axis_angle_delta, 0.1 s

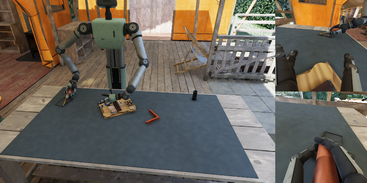R 394 -382 53, 91 0 -41, 6 -99 14, 24, tips 0 -13 142, 23 -9 143, 0 29 147, -23 -1 145. L 491 -22 93, 0 -98 -21, -100 0 0, 126, tips 0 76 145, 23 -102 130, 0 -74 147, -23 -102 129. Base. Camera 1806 437 987, -85 -8 -52, -9 100 0

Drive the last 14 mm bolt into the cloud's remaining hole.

right position: 0.1 0.0 0.0; rotation: -0.79 0.05 0.61 0.9; gripper: 0.9; thumb: 0.0 2.6 -1.6; index: 0.0 0.0 0.0; middle: 0.0 -3.0 -1.1; ring: 0.0 -0.3 -0.2
left position: 0.0 0.0 0.0; thumb: 0.0 0.0 0.0; index: 0.0 -0.1 -0.2
base: 0.0 0.0 0.0
